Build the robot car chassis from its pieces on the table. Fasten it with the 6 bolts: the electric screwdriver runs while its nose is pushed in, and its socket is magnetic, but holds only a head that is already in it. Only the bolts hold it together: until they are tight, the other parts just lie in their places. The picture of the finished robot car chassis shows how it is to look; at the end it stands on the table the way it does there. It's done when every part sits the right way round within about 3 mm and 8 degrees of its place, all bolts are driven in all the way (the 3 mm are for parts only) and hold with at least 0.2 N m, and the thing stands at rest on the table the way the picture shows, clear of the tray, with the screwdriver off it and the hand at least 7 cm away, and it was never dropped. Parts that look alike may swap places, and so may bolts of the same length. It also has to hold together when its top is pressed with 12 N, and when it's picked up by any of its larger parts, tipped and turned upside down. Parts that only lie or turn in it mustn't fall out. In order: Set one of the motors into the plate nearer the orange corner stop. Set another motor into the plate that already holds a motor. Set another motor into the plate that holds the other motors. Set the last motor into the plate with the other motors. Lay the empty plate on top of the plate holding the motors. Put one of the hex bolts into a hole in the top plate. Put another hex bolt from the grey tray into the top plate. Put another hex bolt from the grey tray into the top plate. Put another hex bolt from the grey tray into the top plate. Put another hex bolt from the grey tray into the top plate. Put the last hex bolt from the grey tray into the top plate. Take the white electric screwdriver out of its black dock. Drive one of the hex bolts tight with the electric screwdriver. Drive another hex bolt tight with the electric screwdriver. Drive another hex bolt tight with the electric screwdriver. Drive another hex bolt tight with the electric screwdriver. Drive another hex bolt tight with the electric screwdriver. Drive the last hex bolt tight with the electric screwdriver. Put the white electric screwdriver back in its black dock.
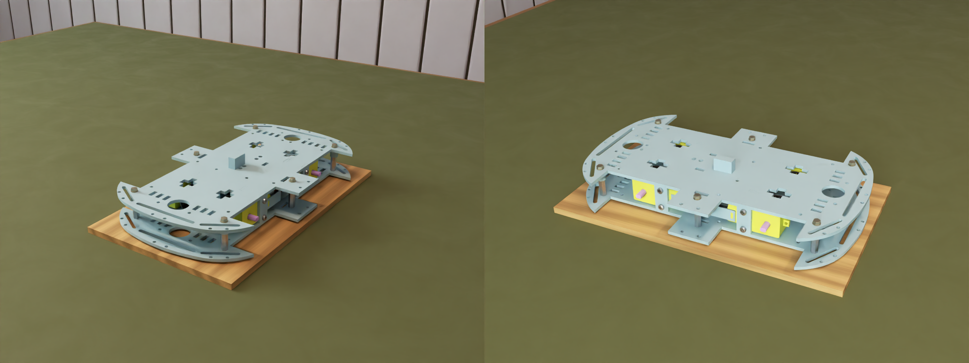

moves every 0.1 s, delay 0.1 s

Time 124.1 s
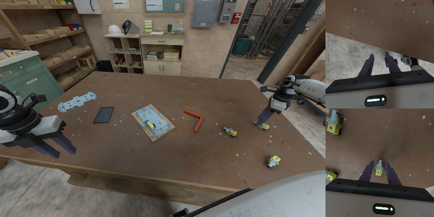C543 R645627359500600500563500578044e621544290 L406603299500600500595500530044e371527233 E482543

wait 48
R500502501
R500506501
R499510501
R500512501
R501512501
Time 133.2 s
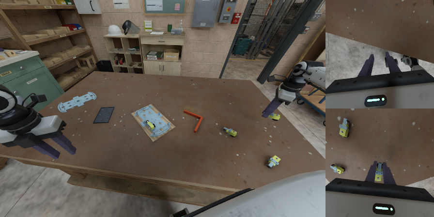C543 R645613360500600500563500578022e623541288 L406603299500600500595500530044e371527233 E482543

hold
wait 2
B500500498
R503500496500501500500 L502500502500501500500 B500500491
R511500489500503500500 L506500507500502500500 B500500479
R520500481500504500500 L512500513500504500500 B500500466
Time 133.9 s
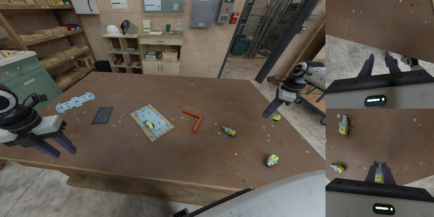C543 R647613358501600500564500576022e624540286 L407603300500600500596500529044e371527235 E482543

R524500476501504501500 L516500516500505501500 B500500455
R523500475501505501500 L516500516500505501500 B500500446
R521500476500505500500 L514499514501504500500 B500500438
R518499479499504500500 L512499512501504500500 B500500432
R514499483499503500500 L510500510500503500500 B500500428
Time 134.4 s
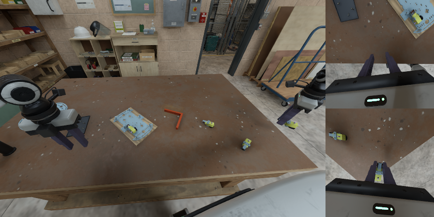C543 R659613345500600500571500571022e629538276 L415603308500600500598500520044e376527245 E482543

R510500487500502500500 L508500507500502500500 B500500426
R507500491500501500500 L505500504501502500500 B500500426
B500500429
R498500502 L499500499500500500500 B500500434
R493500508500499500500 L495500496500498500500 B500500440
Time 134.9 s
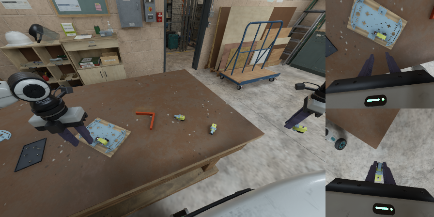C543 R662613341500600500572500569022e630537273 L417603310500600500598500518044e377527247 E482543

R489499513500498500500 L492500493500497500500 B500500448
R486499517500497499500 L489500491500497500500 B500500458
R482500520499496499500 L487501488500496500500 B500500470
R478500524499495500500 L485501485500496500500 B500500482
R476499526500495500500 L484500484500495499500e491498479
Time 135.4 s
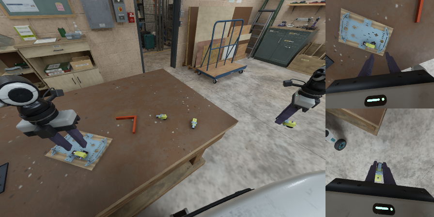C543 R653613351500600500568500574022e627540281 L411603304499600500597501524044e373527240 E482543

R477499524500495499500 L485500484500495499500
R482499518500496499500e492499514 L489500487500496500500
R490500511 L494500493
hold
R499501500
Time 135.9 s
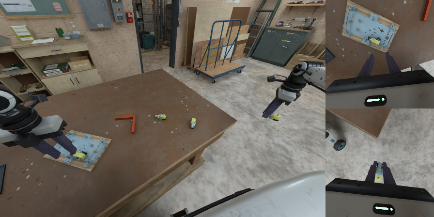C543 R645613360501600500563500577022e623540288 L406603299500600500595500530044e371527233 E482543

L500500500
R500499500 L499500499
hold
hold
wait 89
R496500499500499501500 L502500501500500499512
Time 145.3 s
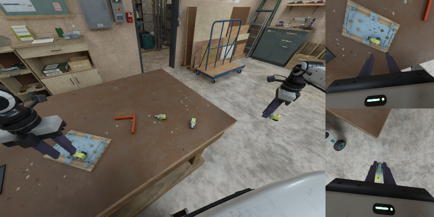C543 R645613360500600500563500577022e623540288 L406603299500600500595500530044e371527233 E482543

R485499497499498502500 L508501505500500497500
R472498495499496504500 L515503510501499495500
R460498494498493506500 L522504513501499493500
R452497492498492508500 L528503516501499492500
R448497491498492509500 L532503520502499490500
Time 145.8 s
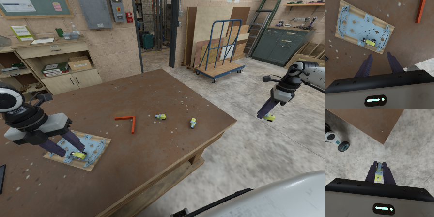C543 R631612357494600498557505582022e625540284 L414604304509600501595491531056e373529239 E482543

R447497490498491509500 L534504521502499489500
R446496491498491509500 L534504521502499489500e508505517
R445497491498492509500 L533504521502499489500
R445497491499492509500 L532504520502499489500
R445497490499491509500 L532504520502499489500
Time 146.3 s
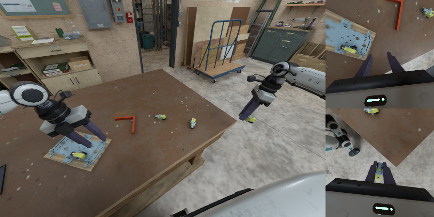C543 R601611352479597493541515590022e626540283 L432607315529596504590472532056e377533248 E482543

R446495491500491510500 L532503521502499489500
R447496492500492510500 L532503521502499489500
R447496491500492509500 L533502521502499489500e511510515
R446496491501492509500e495502509 L533502520502499489500
R446496491501492509500 L533502521502498489500
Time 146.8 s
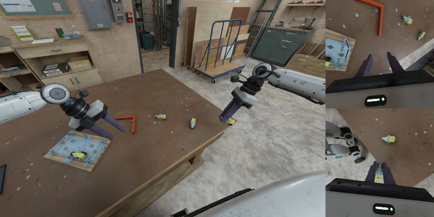C543 R574609347466593489524520595022e625541285 L449608326546588507583454533056e382538256 E482543

R447495491501492510500 L534502521502498489500
R448494491501492510500 L533503521501499489500
R449493491501493510500 L532502521502499489500
R448494490501493509500 L532503521502499489500
R447495490502493509500 L531503520501499490500
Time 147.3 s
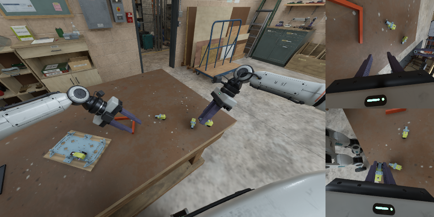C543 R542606341450585484504521598022e619544293 L469609338565575510569436533056e393550266 E482543

R447496491503493510500e487505515 L528502518501499491500e519513512
R447497491503493510500 L523501515501499492500
R447495491503493510500 L517501511501499494500
R447494492503494510500 L511501507501499496500
R448494493503494510500 L505501503
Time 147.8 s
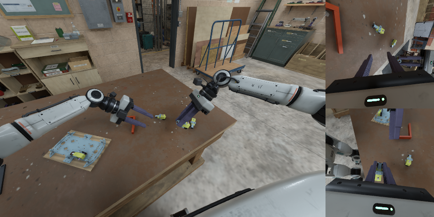C543 R515603337440577480488516598022e612547300 L481610346575565511559426533056e401555270 E482543

R448495492503494510500 L501500501
R448495491503494510500e476509516
R449494490504495510500
R449491491504495510500
R451488490503496508500
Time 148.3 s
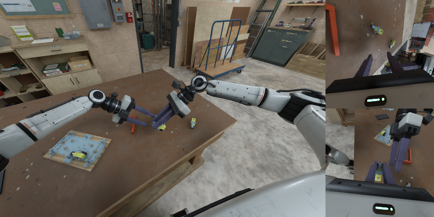C543 R483600331428565476474506596022e595554311 L483610347576564512558425533056e402556271 E482543

R455482489502498505500
R463478489502499503500
R474480491
R485486495
R494494498
